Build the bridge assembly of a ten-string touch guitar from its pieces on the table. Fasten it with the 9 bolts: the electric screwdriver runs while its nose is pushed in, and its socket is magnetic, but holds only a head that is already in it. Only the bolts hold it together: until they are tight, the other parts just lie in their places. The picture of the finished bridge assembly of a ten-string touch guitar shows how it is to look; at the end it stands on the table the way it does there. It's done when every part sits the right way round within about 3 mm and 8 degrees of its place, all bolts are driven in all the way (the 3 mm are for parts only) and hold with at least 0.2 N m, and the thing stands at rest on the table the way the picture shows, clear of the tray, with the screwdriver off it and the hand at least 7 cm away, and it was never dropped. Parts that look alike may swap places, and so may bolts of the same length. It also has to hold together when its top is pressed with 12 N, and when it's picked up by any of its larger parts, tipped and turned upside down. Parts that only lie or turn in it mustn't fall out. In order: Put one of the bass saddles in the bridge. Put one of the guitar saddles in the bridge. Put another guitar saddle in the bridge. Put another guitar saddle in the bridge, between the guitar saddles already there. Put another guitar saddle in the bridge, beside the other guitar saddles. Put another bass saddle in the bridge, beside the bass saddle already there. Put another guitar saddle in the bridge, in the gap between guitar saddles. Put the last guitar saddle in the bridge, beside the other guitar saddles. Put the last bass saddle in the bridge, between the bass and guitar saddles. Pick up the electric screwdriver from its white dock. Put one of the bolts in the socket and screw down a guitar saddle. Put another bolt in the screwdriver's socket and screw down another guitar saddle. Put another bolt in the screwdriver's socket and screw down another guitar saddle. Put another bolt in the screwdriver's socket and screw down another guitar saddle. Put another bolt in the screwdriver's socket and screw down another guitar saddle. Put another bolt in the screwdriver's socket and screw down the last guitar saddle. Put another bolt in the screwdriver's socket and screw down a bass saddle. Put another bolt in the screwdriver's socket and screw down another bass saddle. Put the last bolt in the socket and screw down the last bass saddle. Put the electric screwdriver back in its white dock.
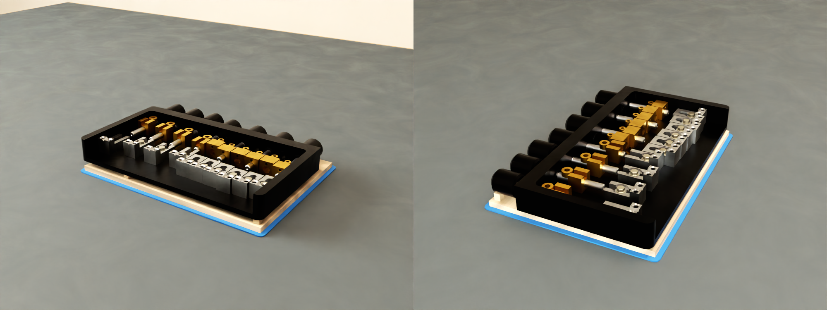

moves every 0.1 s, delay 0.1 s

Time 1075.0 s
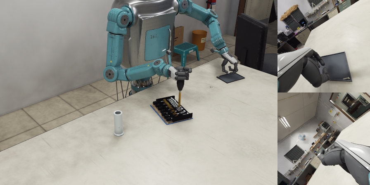C528 R570645575594492468468498405000t536563603i519534572m505533571e470674639 L648696683494598483415503552003t518466607i518440608m506457574e628630775

R496500501
R496500501
R496500501
R496500501
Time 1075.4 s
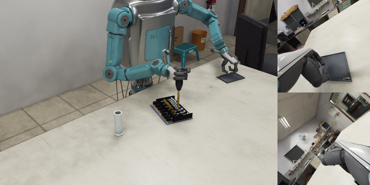C528 R568645576594492468468498405000t536563603i519534572m505533571e469674642 L648696683494598483415503552003t518466607i518440608m506457574e628630775

R496499501
R497499501
R499501501
R500502500
